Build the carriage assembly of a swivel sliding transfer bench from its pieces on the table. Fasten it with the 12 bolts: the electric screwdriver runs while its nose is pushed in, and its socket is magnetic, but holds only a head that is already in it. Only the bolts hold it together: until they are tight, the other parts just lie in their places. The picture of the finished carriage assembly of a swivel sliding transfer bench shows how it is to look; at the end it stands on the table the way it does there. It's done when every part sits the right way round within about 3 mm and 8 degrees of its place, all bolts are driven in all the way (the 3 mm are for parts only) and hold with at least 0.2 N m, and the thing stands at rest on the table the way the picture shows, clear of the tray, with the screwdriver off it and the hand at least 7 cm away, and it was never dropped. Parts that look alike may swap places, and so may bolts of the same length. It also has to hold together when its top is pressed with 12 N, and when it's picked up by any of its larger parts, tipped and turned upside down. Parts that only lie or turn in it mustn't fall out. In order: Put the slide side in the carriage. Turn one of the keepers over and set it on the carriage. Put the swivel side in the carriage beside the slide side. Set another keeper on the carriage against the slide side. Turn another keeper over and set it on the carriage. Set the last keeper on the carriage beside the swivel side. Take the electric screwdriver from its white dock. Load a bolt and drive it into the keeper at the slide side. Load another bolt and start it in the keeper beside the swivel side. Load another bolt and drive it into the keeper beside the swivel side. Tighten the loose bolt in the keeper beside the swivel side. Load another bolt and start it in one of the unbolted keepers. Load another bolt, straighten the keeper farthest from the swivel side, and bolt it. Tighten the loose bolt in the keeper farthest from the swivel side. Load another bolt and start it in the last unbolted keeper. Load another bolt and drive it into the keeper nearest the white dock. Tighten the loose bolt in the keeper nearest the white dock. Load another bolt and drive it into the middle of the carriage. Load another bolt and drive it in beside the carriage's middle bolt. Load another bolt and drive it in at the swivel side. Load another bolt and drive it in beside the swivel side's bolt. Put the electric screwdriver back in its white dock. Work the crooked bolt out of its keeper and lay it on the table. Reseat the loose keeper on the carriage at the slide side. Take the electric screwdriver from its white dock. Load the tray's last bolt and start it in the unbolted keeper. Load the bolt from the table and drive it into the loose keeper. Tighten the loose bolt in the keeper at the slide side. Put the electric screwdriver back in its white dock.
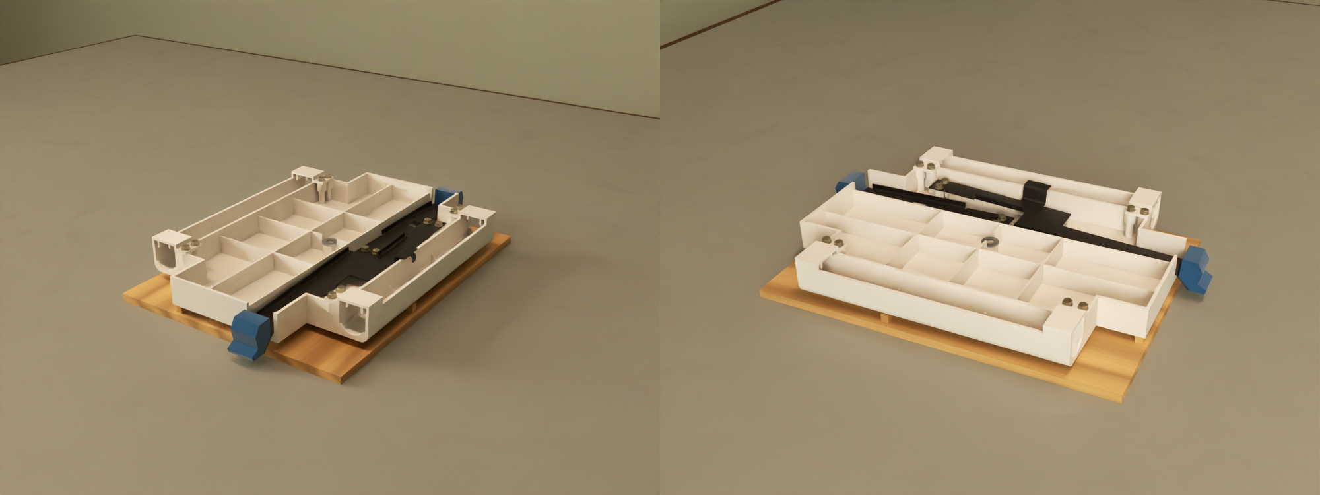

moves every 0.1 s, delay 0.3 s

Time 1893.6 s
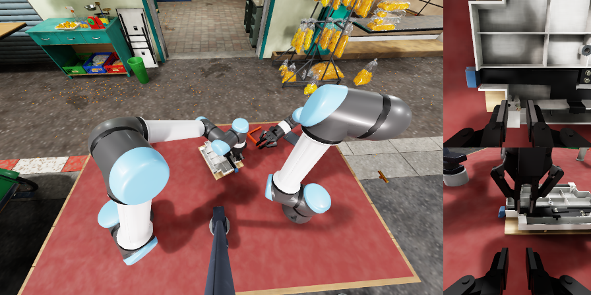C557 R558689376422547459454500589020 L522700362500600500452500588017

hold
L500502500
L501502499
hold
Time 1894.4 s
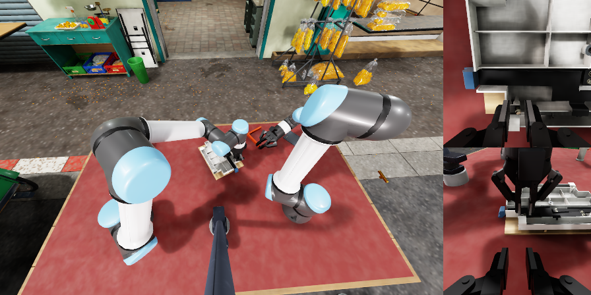C557 R558689376422547459454500589020 L522702362500600500452500588018

hold
hold
hold
hold
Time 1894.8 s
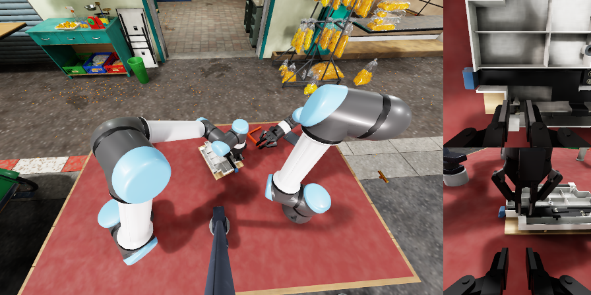C557 R558689376422547459454500589020 L522702362500600500452500588018

hold
hold
hold
hold
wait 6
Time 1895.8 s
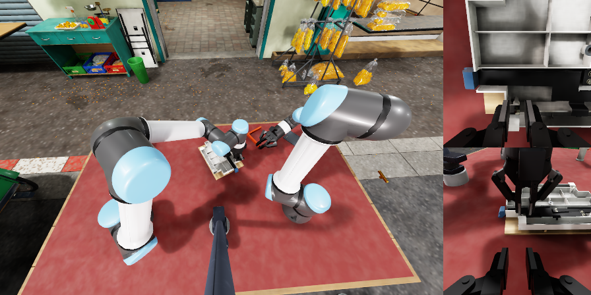C557 R558689376422547459454500589020 L522702362500600500452500588018

hold
hold
hold
hold
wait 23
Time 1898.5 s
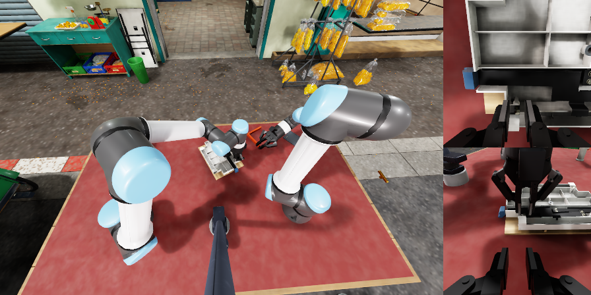C557 R558689376422547459454500589020 L522702362500600500452500588018

hold
hold
hold
hold
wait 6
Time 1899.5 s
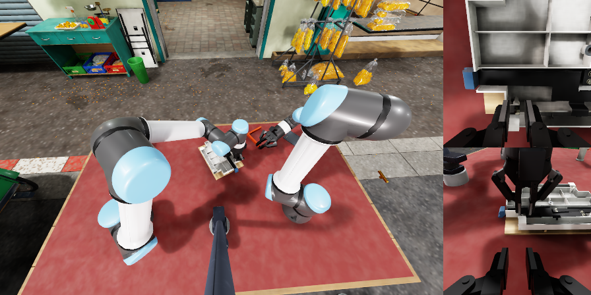C557 R558689376422547459454500589020 L522702362500600500452500588018

hold
hold
hold
hold
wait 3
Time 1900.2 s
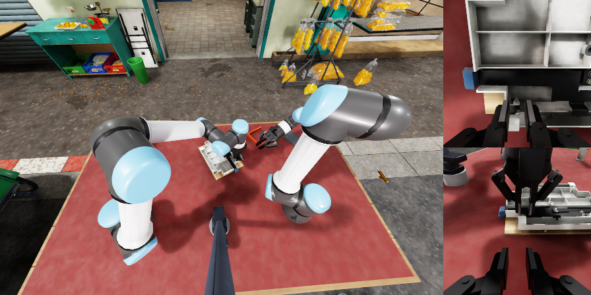C557 R558689376422547459454500589020 L522702362500600500452500588018

hold
hold
hold
hold
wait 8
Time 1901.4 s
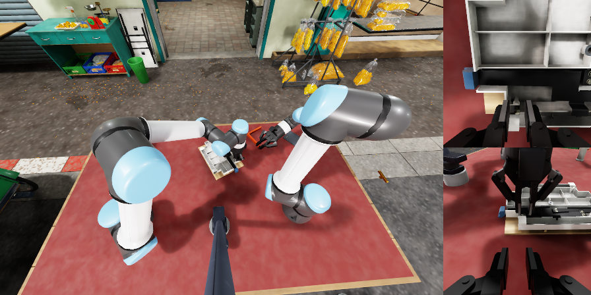C557 R558689376422547459454500589020 L522702362500600500452500588018

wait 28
L499500499
hold
L499500499
hold
L500501500
hold
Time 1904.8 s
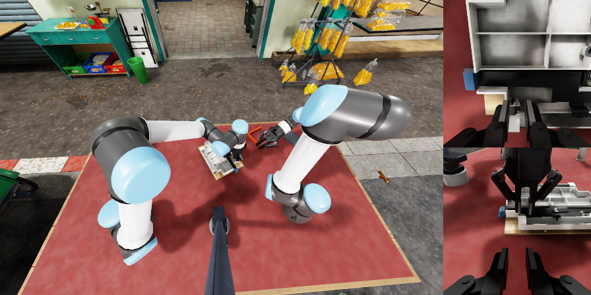C557 R558689376422547459454500589020 L522702362500600500452500588018

hold
hold
hold
hold
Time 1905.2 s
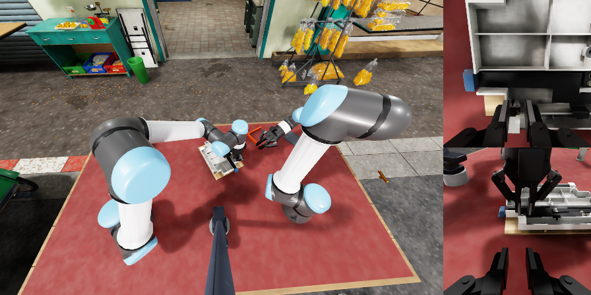C557 R558689376422547459454500589020 L521702362500600500452500588018

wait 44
L500500501
hold
hold
hold
hold
hold
hold
hold
hold
hold
hold
hold
L501500500
hold
hold
hold
hold
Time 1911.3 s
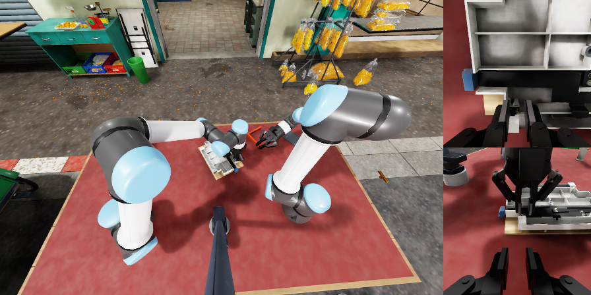C557 R558689376422547459454500589020 L522702362500600500452500588018

hold
hold
hold
hold
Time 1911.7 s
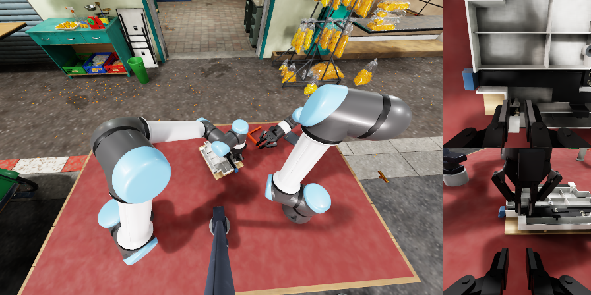C557 R558689376422547459454500589020 L522702362500600500452500588018

hold
hold
hold
L500500500500500500497
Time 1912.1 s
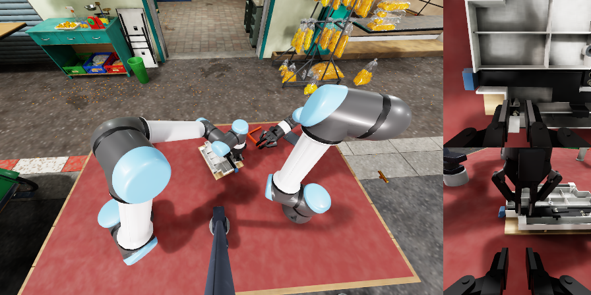C557 R558689376422547459454500589020 L522702362500600500452500588018

hold
hold
L500500499500500500496
L500500499500500500494
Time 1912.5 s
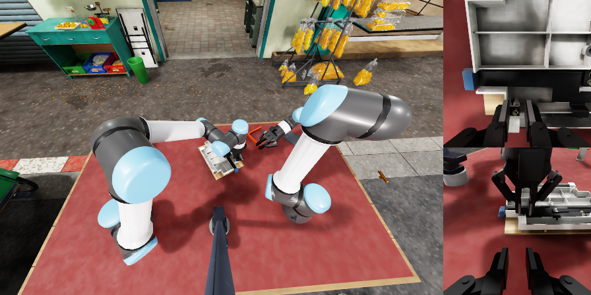C557 R558689376422547459454500589020 L522702362500600500452500588015

L500500500
hold
hold
hold
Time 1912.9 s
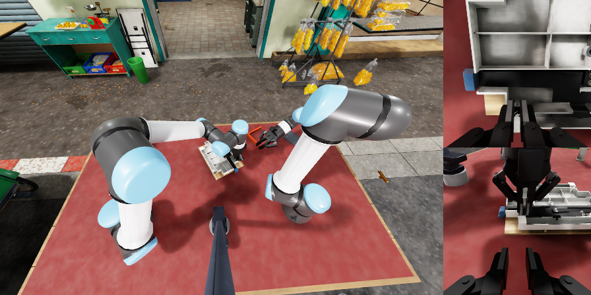C557 R558689376422547459454500589020 L522702362500600500452500588007

hold
L500500500500500500503
L500500500500500500503
hold
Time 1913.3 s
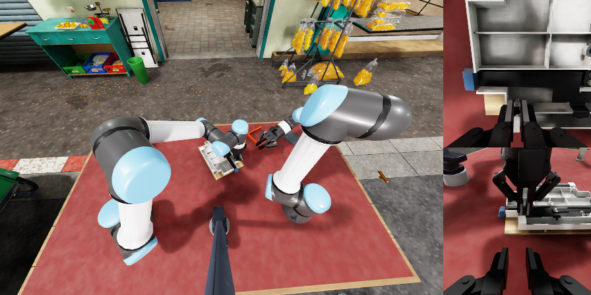C557 R558689376422547459454500589020 L522702362500600500452500588007

L500500500500500500496
hold
hold
hold
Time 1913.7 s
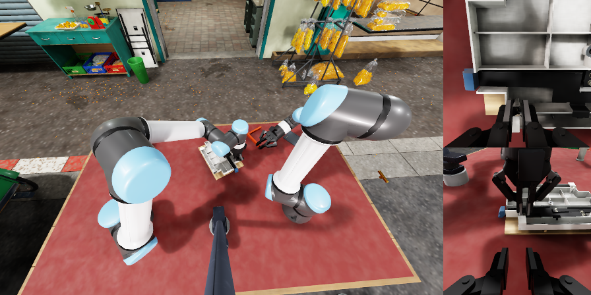C557 R558689376422547459454500589020 L522702362500600500452500588006

L500500500500500500497
hold
hold
hold
hold
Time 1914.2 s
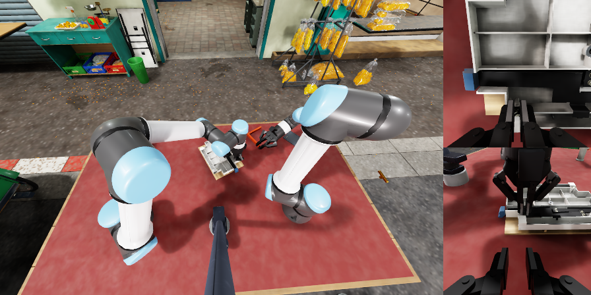C557 R558689376422547459454500589020 L522702362500600500452500588006

hold
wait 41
L500500500501500498500
L500500499502500496500
L500500499502500495500
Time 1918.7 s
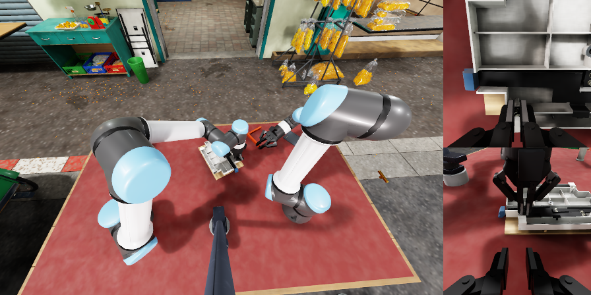C557 R558689376422547459454500589020 L522702362501600500452500588006

L499500499502500496500
L499500500503500496500
L500500500503500495500
L500500500502500495500
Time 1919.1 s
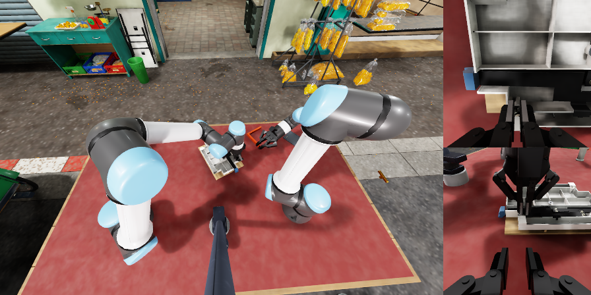C557 R558689376422547459454500589020 L522702362506600503452500588006

L499500500502500496500
L499499501502500497500
L500499501502500498500
hold
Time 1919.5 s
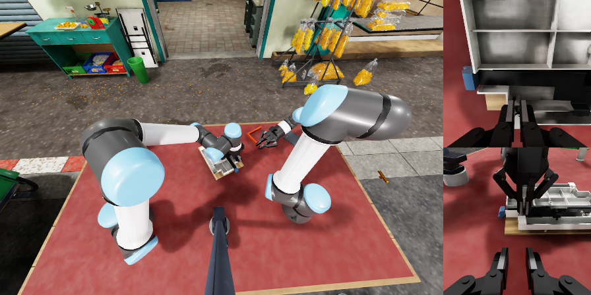C557 R558689376422547459454500589020 L521702362513599507452500588006

L500498500
L500497500
L501497501
L501498501
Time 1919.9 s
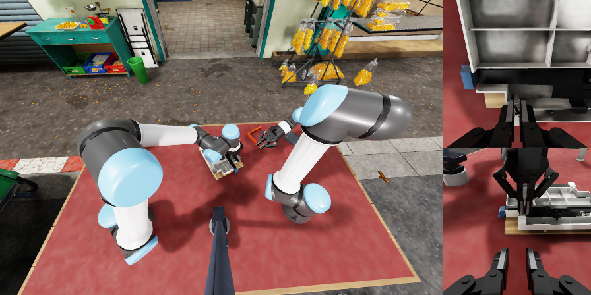C557 R558689376422547459454500589020 L521701362515599509452500588006

L501496501
L500494500
L500492500
L499493500
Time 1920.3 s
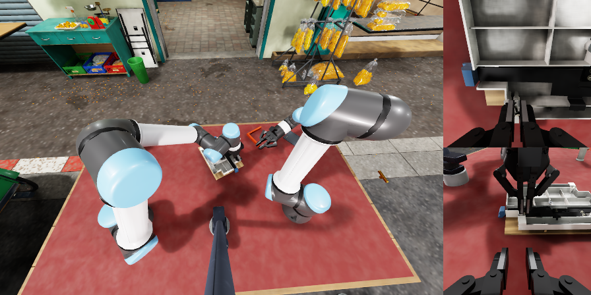C557 R558689376422547459454500589020 L522700362515599508452500588006

L499495500
L500498500
hold
hold
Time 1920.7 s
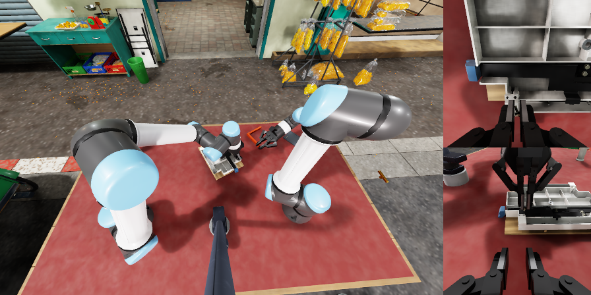C557 R558689376422547459454500589020 L521697362515599509452500588006

hold
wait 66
L500498500
L500493500
L498488499500502500500
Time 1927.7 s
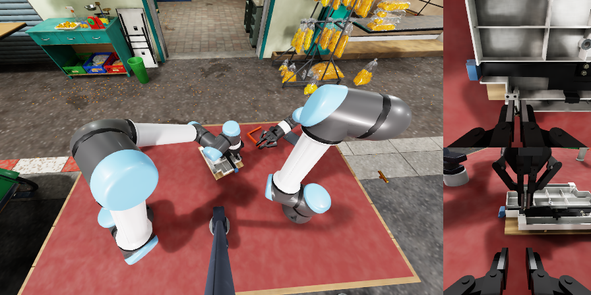C557 R558689376422547459454500589020 L522697362515599508452500588006

L493487496502506502500
L488490492504510505500
L485496489505513507500
L484500487506515507500
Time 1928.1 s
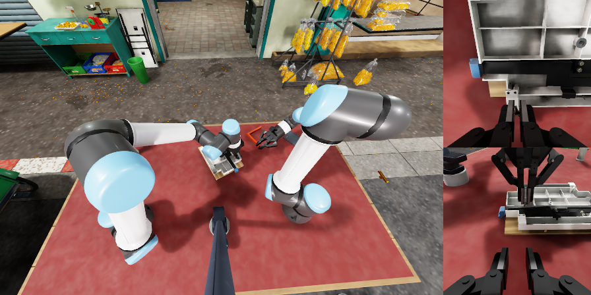C557 R558689376422547459454500589020 L520693362514599509456498590006

L484503486506515507500
L483502487506515507500
L482502487506516508500
L483502487506516508500
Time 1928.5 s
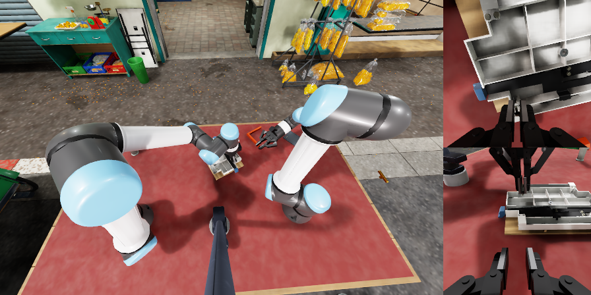C557 R558689376422547459454500589020 L513692356507598516477486596006

L482503487506516508500
L482503487506515508500
L482502487506515508500
L482502487506515509500
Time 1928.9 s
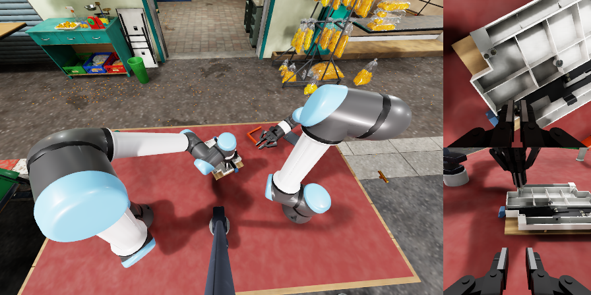C557 R558689376422547459454500589020 L505693351501597524503476597006

L482502487505515509500
L483503487505515509500
L482503486505515510500
L482503486504514511500
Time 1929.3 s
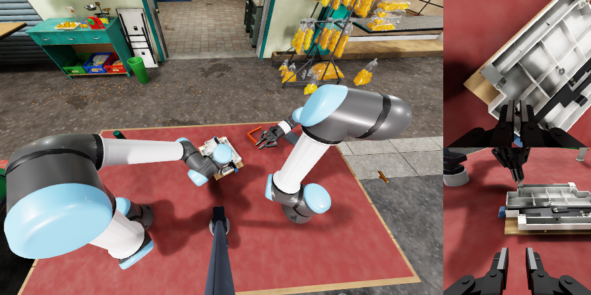C557 R558689376422547459454500589020 L497694345496594533528469591006

L483503487504514511500
L483503487504514511500
L482502487504514511500
L482502488503514511500
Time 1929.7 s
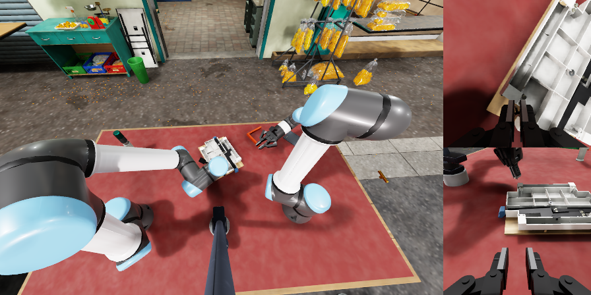C557 R558689376422547459454500589020 L489696339490591541552469580005

L482503488503514511500
L482503488503513512500
L483502487503513512500
L483502487503513512500
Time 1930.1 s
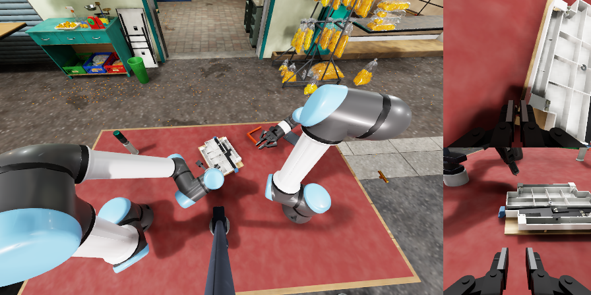C557 R558689376422547459454500589020 L480697333485586550575477562005

L483502487504513512500
L482503487504513513500
L483506488503512512500
L486511489502511510500
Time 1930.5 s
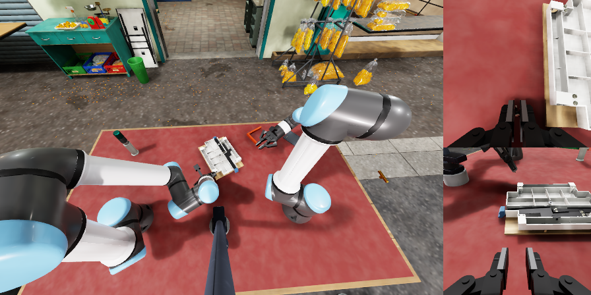C557 R558689376422547459454500589020 L473698328482580557588487546005

L492517493502507506500
L496520497501503503500
L499518500
L499513500
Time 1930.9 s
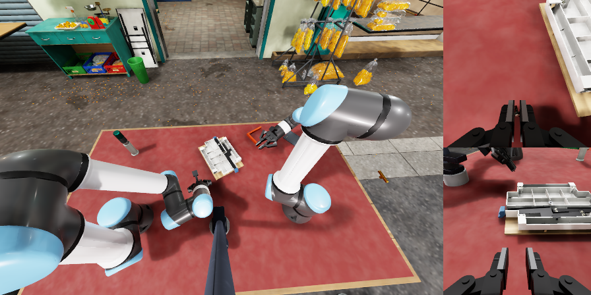C557 R558689376422547459454500589020 L468702323480575563595498532006

L499507500
hold
hold
hold
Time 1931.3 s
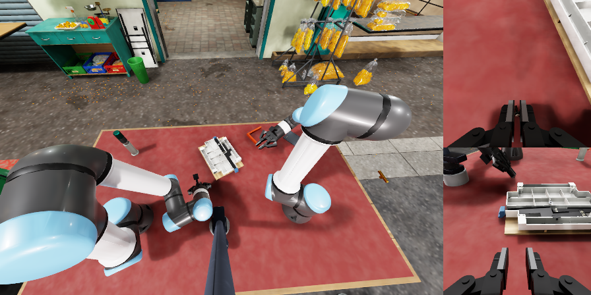C557 R558689376422547459454500589020 L467708323480575563595499531006

hold
L500501500
L501502501
hold
L500502500
hold
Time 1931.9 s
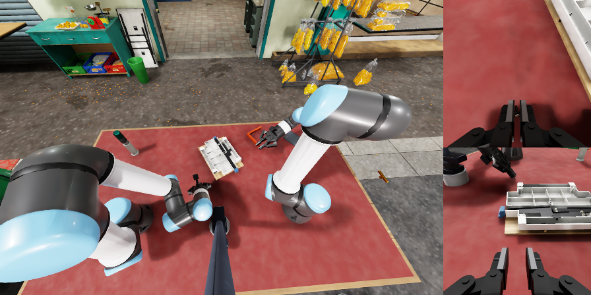C557 R558689376422547459454500589020 L467708323480575563595499531006

L500502500
L500502500
L500502500
L500502500
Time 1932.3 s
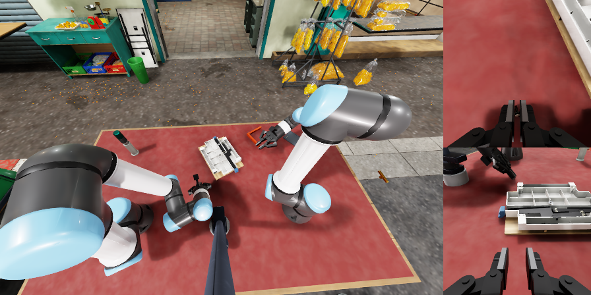C557 R558689376422547459454500589020 L467709323480575563595499531006

L500502500
L500502500
L500502501
L500502501
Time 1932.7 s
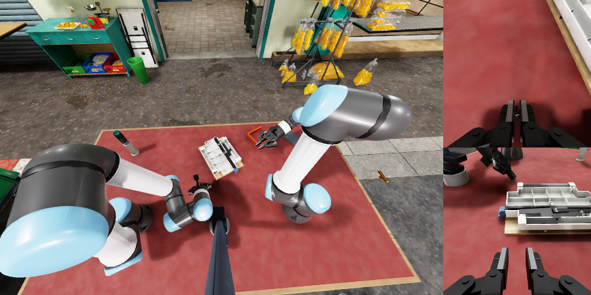C557 R558689376422547459454500589020 L467710323480575563595499531006

hold
L500500500
hold
hold
hold
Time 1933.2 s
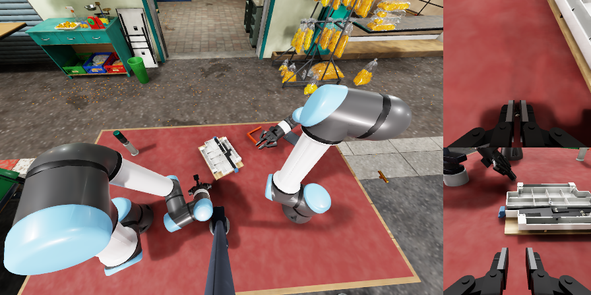C557 R558689376422547459454500589020 L467711324480575563595499531006

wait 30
L500500500500500500505
hold
hold
hold
hold
hold
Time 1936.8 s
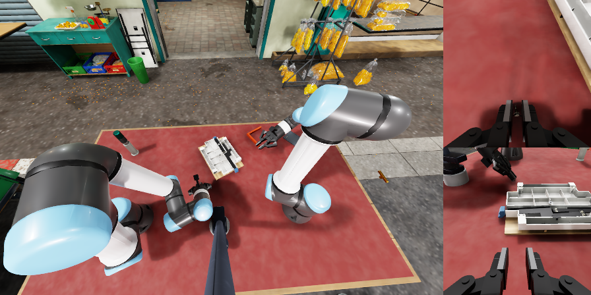C557 R558689376422547459454500589020 L467711324480575563595499531011

L500500500500500500503
hold
hold
L500495500
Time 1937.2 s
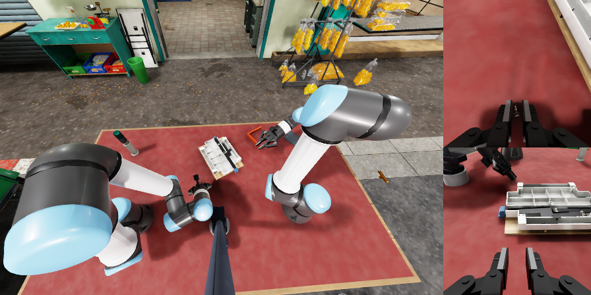C557 R558689376422547459454500589020 L467711324480575563595499531014

L499490499
L499485499
L500482500
L501483501
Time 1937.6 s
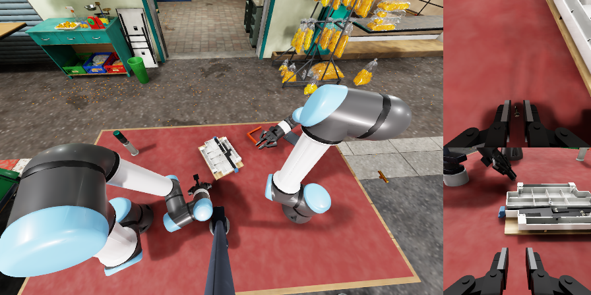C557 R558689376422547459454500589020 L467708323480575563595499531014

L500486501
L500492501
hold
L500500500
